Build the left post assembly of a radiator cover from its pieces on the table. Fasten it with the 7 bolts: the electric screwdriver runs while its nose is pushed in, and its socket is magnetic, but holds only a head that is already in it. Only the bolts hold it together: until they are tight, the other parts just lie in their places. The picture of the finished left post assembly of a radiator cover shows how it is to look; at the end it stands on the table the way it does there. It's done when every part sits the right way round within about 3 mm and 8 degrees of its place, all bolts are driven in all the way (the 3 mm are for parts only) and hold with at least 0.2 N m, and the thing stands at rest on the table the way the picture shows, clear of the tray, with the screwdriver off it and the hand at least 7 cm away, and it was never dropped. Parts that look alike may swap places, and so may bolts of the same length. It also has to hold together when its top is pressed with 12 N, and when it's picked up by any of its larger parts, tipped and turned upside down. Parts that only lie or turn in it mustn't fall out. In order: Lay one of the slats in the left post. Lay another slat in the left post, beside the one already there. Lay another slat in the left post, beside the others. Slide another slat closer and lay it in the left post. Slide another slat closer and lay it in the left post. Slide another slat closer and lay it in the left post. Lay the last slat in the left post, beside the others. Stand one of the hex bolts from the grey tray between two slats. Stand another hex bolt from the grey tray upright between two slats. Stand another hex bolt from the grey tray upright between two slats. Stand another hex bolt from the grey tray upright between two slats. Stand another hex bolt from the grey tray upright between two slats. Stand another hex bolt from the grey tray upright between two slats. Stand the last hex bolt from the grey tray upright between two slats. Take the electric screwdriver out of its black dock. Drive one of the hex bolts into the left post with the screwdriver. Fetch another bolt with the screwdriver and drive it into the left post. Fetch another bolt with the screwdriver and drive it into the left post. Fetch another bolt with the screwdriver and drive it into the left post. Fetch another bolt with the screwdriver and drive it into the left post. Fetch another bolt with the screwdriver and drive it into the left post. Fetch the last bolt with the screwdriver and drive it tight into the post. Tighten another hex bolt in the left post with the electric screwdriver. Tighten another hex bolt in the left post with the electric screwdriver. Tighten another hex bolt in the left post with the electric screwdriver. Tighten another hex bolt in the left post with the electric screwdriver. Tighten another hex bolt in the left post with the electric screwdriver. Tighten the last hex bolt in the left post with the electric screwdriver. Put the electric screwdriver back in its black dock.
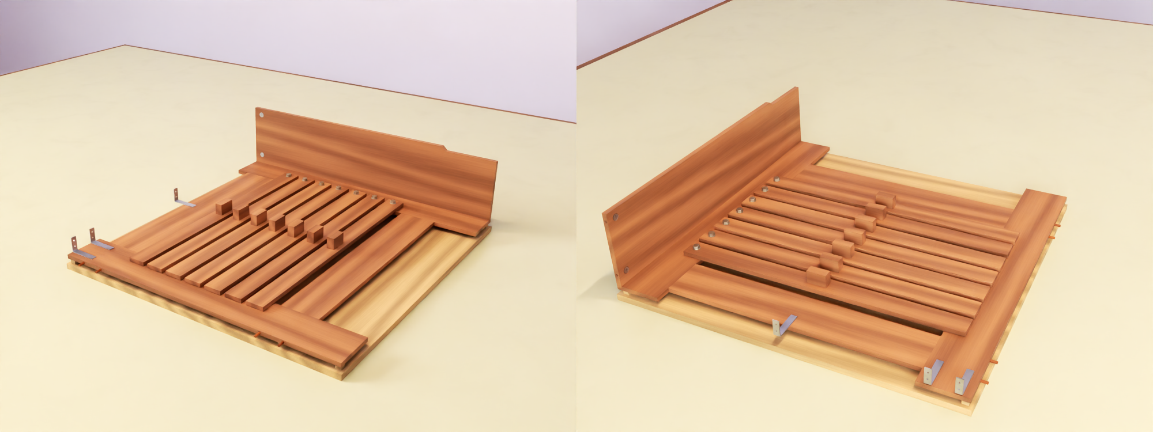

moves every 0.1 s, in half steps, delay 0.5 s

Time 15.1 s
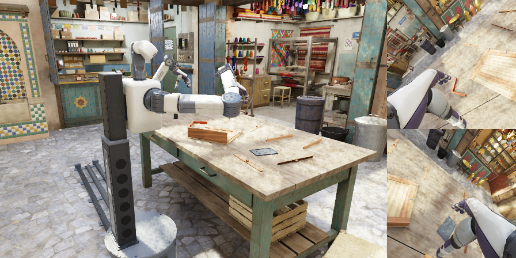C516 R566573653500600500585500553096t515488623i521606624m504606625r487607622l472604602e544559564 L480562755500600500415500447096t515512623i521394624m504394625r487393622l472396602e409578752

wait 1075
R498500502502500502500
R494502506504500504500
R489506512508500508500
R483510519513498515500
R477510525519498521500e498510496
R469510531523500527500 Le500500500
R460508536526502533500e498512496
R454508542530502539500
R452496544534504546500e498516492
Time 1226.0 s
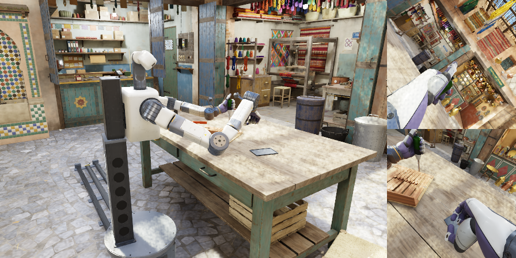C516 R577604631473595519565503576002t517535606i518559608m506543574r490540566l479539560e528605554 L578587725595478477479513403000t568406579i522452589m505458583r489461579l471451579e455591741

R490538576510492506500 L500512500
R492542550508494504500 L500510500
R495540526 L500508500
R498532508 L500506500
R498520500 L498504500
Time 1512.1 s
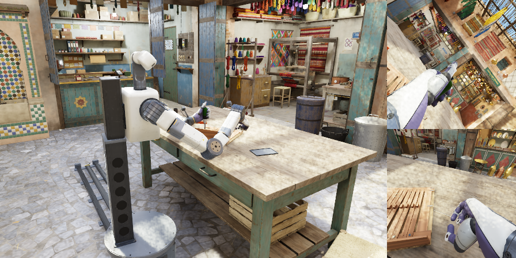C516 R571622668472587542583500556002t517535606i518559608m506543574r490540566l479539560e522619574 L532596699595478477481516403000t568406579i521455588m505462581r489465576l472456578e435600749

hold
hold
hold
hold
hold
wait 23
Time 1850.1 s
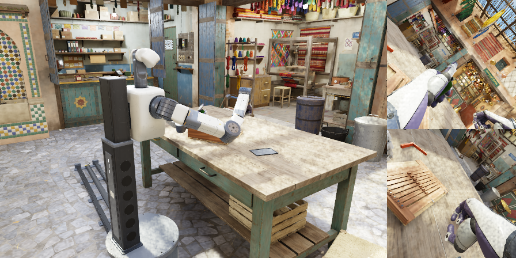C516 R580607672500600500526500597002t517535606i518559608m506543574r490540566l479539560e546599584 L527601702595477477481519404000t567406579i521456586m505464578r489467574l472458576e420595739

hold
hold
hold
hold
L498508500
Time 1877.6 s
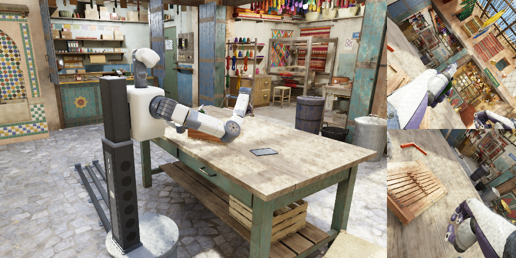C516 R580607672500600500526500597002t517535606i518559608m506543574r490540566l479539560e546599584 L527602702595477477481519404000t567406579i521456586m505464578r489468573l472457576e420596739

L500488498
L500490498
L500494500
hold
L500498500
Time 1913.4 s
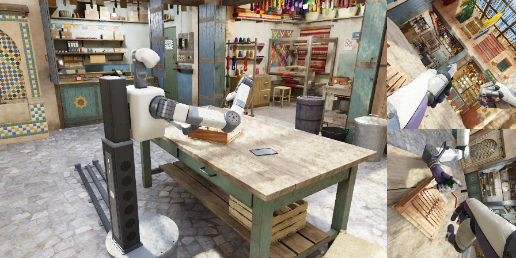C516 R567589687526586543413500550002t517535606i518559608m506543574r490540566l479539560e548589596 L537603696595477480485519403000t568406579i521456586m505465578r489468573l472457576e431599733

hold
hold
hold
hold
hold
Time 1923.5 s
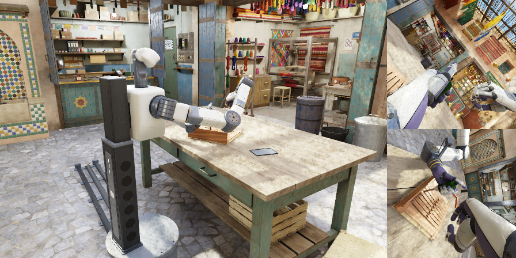C516 R567589687525586543413500550002t517535606i518559608m506543574r490540566l479539560e548588595 L542597694596476484488518402000t567406579i521456586m505465577r489468573l472458576e437598730

L500506498
L500506500
L500508500
L500510500
L500512500
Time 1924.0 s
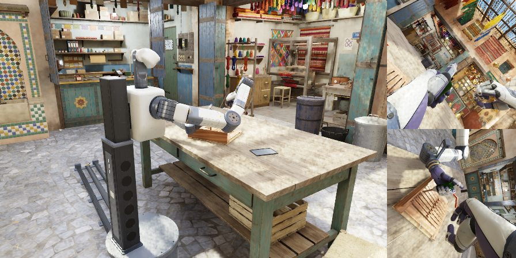C516 R567589687525586543413500550002t517535606i518559608m506543574r490540566l479539560e548589596 L543600694596476484488518402000t567406579i521456586m505465577r489468573l472458576e437599730

L500512500
L500514500
L500514502
L500514502
hold
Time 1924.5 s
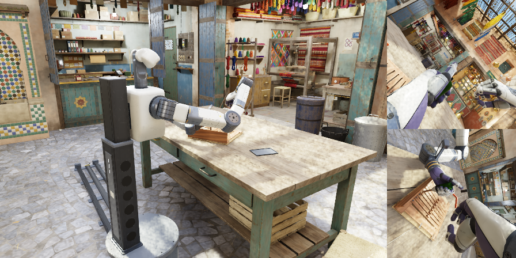C516 R567589687526586543413500550002t517535606i518559608m506543574r490540566l479539560e548589596 L543601694596477484488519403000t567406579i521456586m505465577r489468573l472458576e437600729

L500512502
hold
hold
hold
hold
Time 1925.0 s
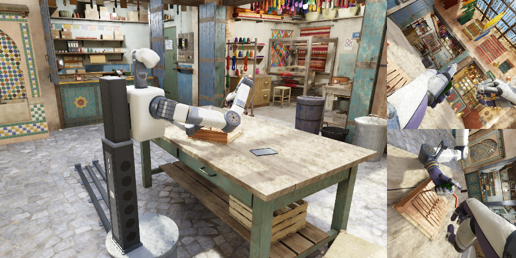C516 R567589687526586543413500550002t517535606i518559608m506543574r490540566l479539560e548589596 L543602694596477484488519403000t567406579i521456586m505465577r489468573l472458576e437600729

hold
hold
hold
hold
hold
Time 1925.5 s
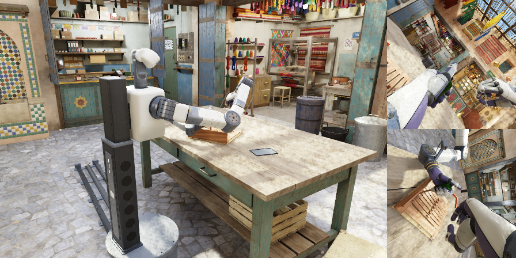C516 R567589687526586543413500550002t517535606i518559608m506543574r490540566l479539560e548589596 L543602694596477484488519403000t568406579i521456586m505465577r489468573l472458576e437601729

hold
hold
hold
hold
L500510500
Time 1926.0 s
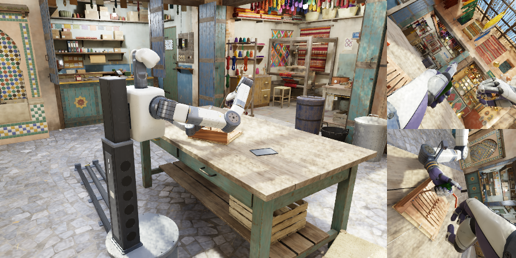C516 R567589687526586543413500550002t517535606i518559608m506543574r490540566l479539560e548589596 L543602694596477484488519403000t568406579i521456586m505465577r489468573l472458576e437601729

L500510500
hold
hold
hold
hold
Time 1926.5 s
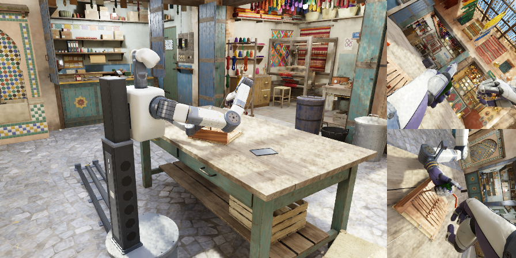C516 R567589687526586543413500550002t517535606i518559608m506543574r490540566l479539560e548589596 L543603694596477484489519402000t568406579i521456587m505465578r489468573l472457576e437601729

hold
hold
hold
hold
hold
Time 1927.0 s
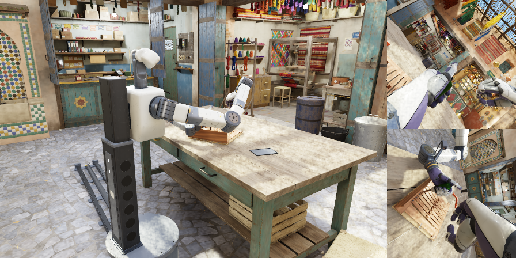C516 R567589687526586543413500550002t517535606i518559608m506543574r490540566l479539560e548589596 L543603694596477484488519403000t568406579i521456587m505465577r489468573l472457576e437601729

L500504502
L500498502
L500496502500498500500e504494500
L500498502500496500500
L500498502500496500500
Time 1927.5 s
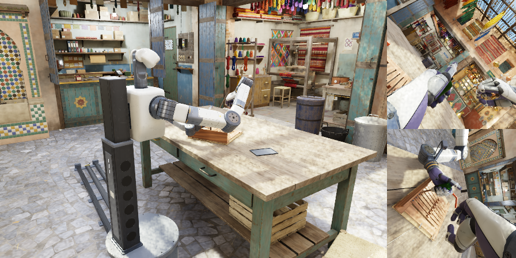C516 R567589687526586543413500550002t517535606i518559608m506543574r490540566l479539560e548589596 L543603694596477484488519403000t568406579i521456587m505465577r489468573l472457576e437601729

L500496502500496500500
L500496502500496500500
L500494502
L498490500
L498488498
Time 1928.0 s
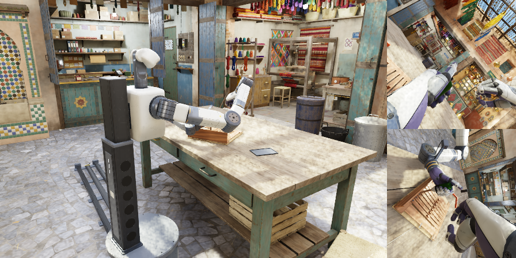C516 R567589687525586543413500550002t517535606i518559608m506543574r490540566l479539560e548589596 L543602694596477485489519402000t568406579i521456586m505465577r489468573l472457576e437600729

hold
L500498500
hold
hold
hold
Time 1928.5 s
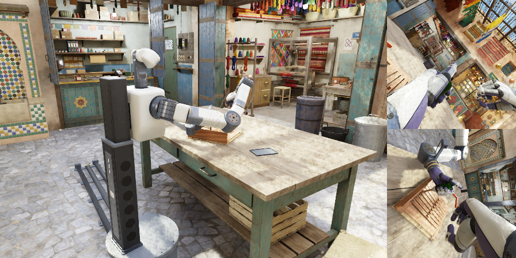C516 R567589687525586543413500550002t517535606i518559608m506543574r490540566l479539560e548589596 L543601695596476488492518402000t567406579i521456586m505465577r489468573l472457576e438600729

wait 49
L506492496
L516482491
L525480485
L527486485
L519494489e519494489
hold
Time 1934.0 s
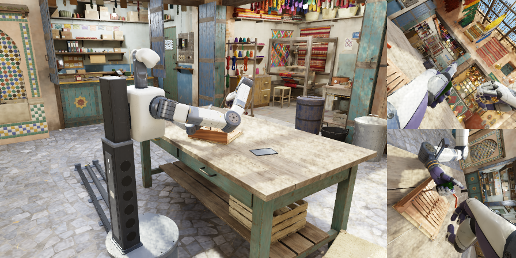C516 R567589687525586543413500550002t517535606i518559608m506543574r490540566l479539560e548589596 L543600694596477487492519402000t567406579i521456586m505465577r489468573l472457576e438600729

hold
hold
hold
hold
hold
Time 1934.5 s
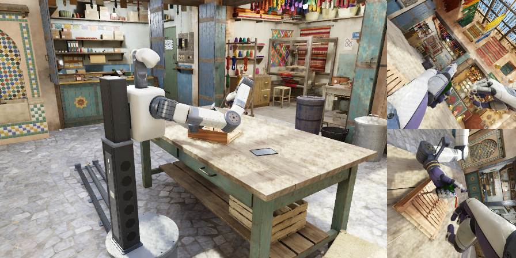C516 R567589687525586543413500550002t517535606i518559608m506543574r490540566l479539560e548589596 L548597692596477487492519402000t567406579i521456586m505465577r489468573l472457576e442599726

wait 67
L500502498
L500506498
L500510500
L500510500
L500510500
L500508500
L500506500
L498506500
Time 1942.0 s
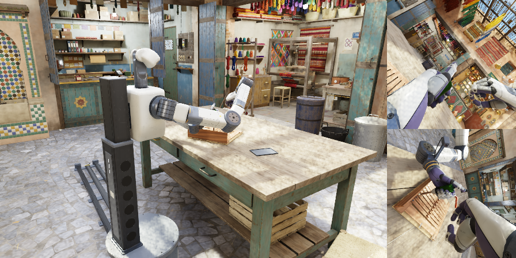C516 R567589687525586543413500550002t517535606i518559608m506543574r490540566l479539560e548589596 L548598691596477487492519402000t567406579i521456586m505465577r489468573l472457576e443599726

L498506500
L500508500
L500510500
L500512500
L500512500
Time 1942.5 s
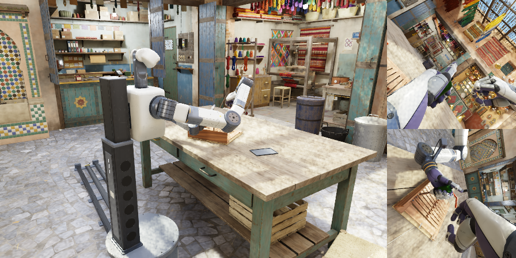C516 R567589687525586543413500550002t517535606i518559608m506543574r490540566l479539560e548589596 L548600692596477487492519402000t567406579i521456586m505465577r489468573l472457576e442601725

L500514500
hold
L500512502
hold
hold
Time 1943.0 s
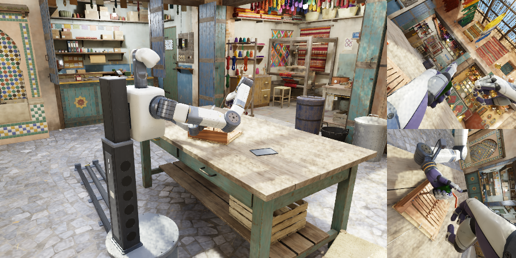C516 R567589687526586543413500550002t517535606i518559608m506543574r490540566l479539560e548589596 L548601691596477487492519402000t568406579i521456586m505465577r489468573l472457576e442601725

L500510502
hold
hold
L498510500
hold
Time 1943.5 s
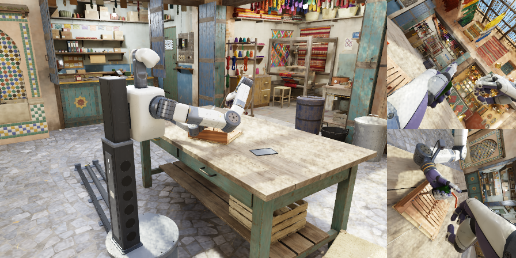C516 R567589687526586543413500550002t517535606i518559608m506543574r490540566l479539560e548589596 L548602691597477487492519402000t568406579i521456586m505465577r489468573l472457576e442602725

L500510502
L500510502e502500498
hold
hold
hold
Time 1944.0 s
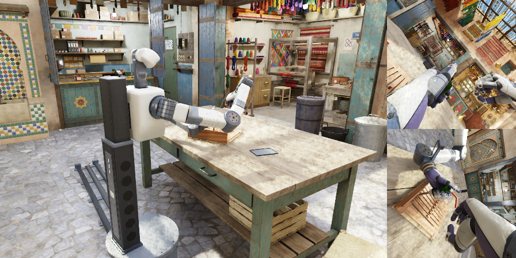C516 R567589687526586543413500550002t517535606i518559608m506543574r490540566l479539560e548589596 L548602691597477487492519402000t568406579i521456586m505465577r489468573l472457576e442602725

hold
hold
hold
hold
hold
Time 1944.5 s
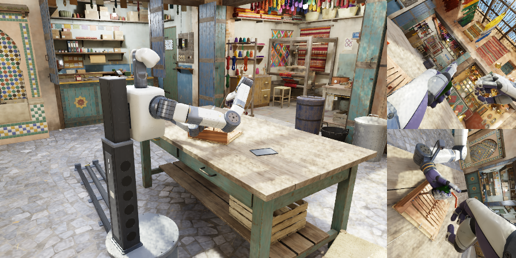C516 R567589687526586543413500550002t517535606i518559608m506543574r490540566l479539560e548589596 L548603691597477487492519402000t568406579i521456586m505465577r489468573l472457576e442601725

L500510500
hold
hold
hold
hold
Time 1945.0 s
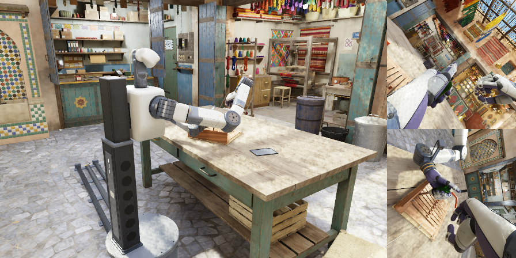C516 R567589687526586543413500550002t517535606i518559608m506543574r490540566l479539560e548589596 L548603691597477488492519402000t568406579i521456587m505465577r489468573l472457576e443601725

hold
hold
hold
L500504502
L500496502
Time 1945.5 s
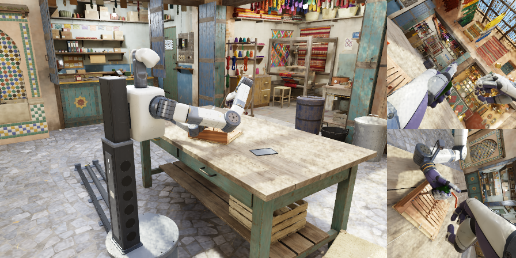C516 R567589687526586543413500550002t517535606i518559608m506543574r490540566l479539560e548589596 L548603691597477487492519402000t568406579i521456587m505465577r489468573l472457576e442601725

L498494502498498500500
L498496502500496500500
L500496502500496500500
L500496502500496500500
L498494500500496500500
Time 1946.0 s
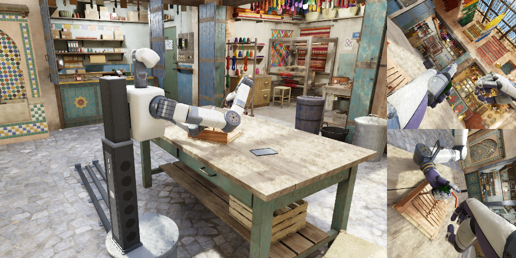C516 R567589687526586543413500550002t517535606i518559608m506543574r490540566l479539560e548589596 L548602691597477487492519402000t568406579i521456587m505465577r489468573l472457576e442601725

L500492500
L500490498
L500488498
Lr500499495
hold
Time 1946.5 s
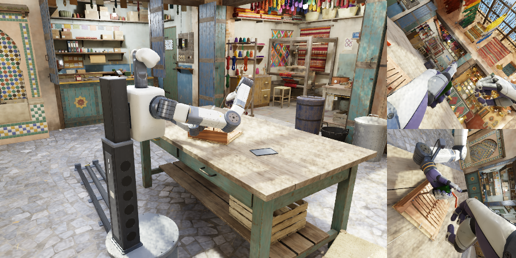C516 R567589687525586543413500550002t517535606i518559608m506543574r490540566l479539560e548589596 L548602692597477490494518402000t568406579i521456586m505465577r489468573l472457576e443602724

hold
hold
hold
hold
hold
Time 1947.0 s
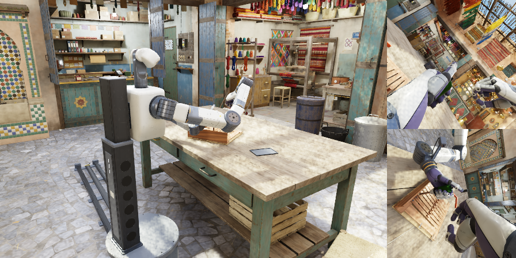C516 R567589687526586543413500550002t517535606i518559608m506543574r490540566l479539560e548589596 L548600692597477491495518402000t568406579i521456586m505465577r489468572l472457576e443601724

hold
L502496498
L510488494e512490497
L519480489
L525484485
L521492487
L512496493
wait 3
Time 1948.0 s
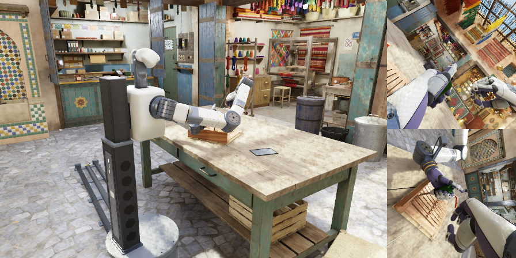C516 R567589687526586543413500550002t517535606i518559608m506543574r490540566l479539560e548589596 L550598691597476491495519402000t568406579i521456586m505465577r489468572l472457576e445600723

hold
hold
hold
hold
hold
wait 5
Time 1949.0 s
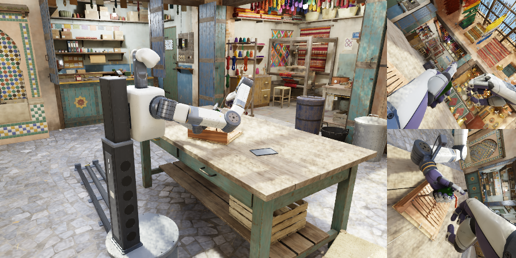C516 R567589687525586543413500550002t517535606i518559608m506543574r490540566l479539560e548589596 L553597689597477491495518402000t568406579i521456586m505465577r489468572l472457576e447600721

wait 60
L500500498
L500504498
L502508498
L502510500
L500510500
L500510498
L500508498e502498498
L500508500
L500506502
L500508500
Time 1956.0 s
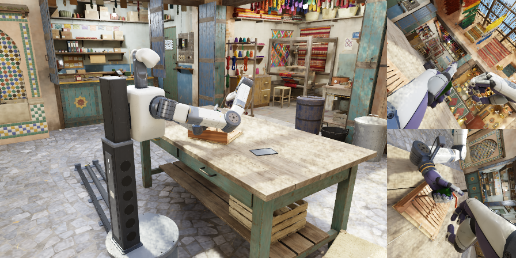C516 R567589687525586543413500550002t517535606i518559608m506543574r490540566l479539560e548589596 L553599689597477491495519402000t568406579i521456586m505465577r489468572l472457576e447601721

L500508500
L500510500
L498512502
L498512502
L498512502
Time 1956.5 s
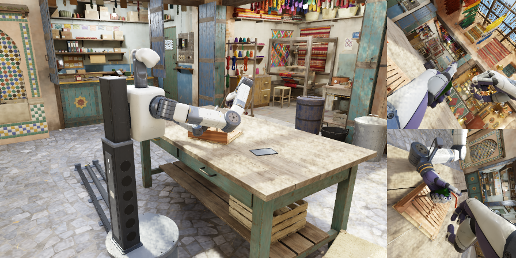C516 R567589687526586543413500550002t517535606i518559608m506543574r490540566l479539560e548589596 L553601689597477491495519402000t568406579i521456586m505465577r489468572l472457576e448601720

L500512500
L500512500m500499494
L500512500
hold
hold
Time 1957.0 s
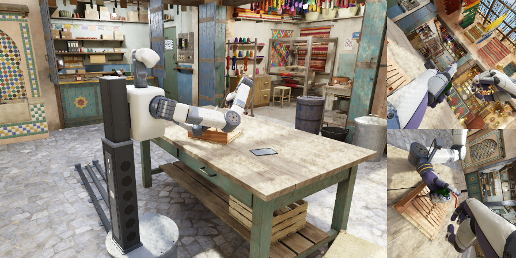C516 R567589687526586543413500550002t517535606i518559608m506543574r490540566l479539560e548589596 L553602689597477491495519402000t568406579i521456586m505465577r489468572l472457576e447602720

hold
hold
hold
hold
hold
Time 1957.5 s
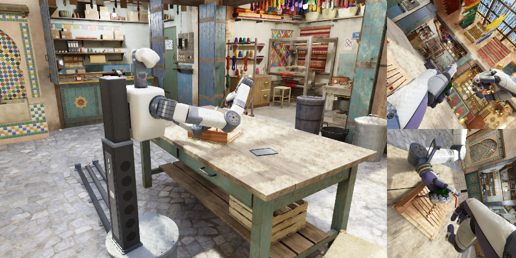C516 R567589687526586543413500550002t517535606i518559608m506543574r490540566l479539560e548589596 L553602689597477491495519402000t568406579i521456586m505465577r489468572l472457576e447602720

hold
L500510500
hold
hold
hold
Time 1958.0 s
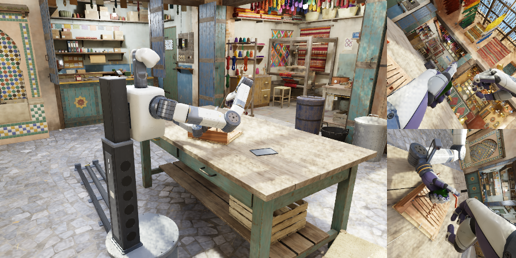C516 R567589687526586543413500550002t517535606i518559608m506543574r490540566l479539560e548589596 L553603689597477491495519402000t568406579i521456586m505465577r489468572l472457576e447602720

hold
L498510502
hold
hold
hold
